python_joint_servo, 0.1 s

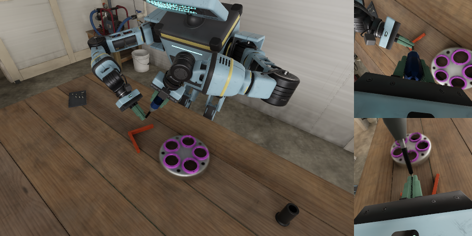R joints 106 40 -89 106 -73 41 -38, 488 -18 125, 1 77 -64, 100 0 1, 2. L joints 127 40 -86 107 -70 69 -98, 487 70 252, 1 -50 -87, -27 83 -49, 34. Torso joints 377. Base. Camera 962 460 713, -63 -39 -67, -56 83 4
right.servo_j([1.853, 0.707, -1.553, 1.848, -1.276, 0.723, -0.672])
right.gripper.move(0.002)
left.servo_j([2.219, 0.700, -1.494, 1.865, -1.226, 1.207, -1.712])
left.gripper.move(0.034)
torso.move(0.377)
base.move(0.000, 0.000, 0.000)

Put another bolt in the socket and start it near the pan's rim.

right.servo_j([1.855, 0.705, -1.553, 1.850, -1.276, 0.721, -0.668])
right.gripper.move(0.000)
left.servo_j([2.219, 0.699, -1.493, 1.864, -1.224, 1.208, -1.718])
left.gripper.move(0.000)
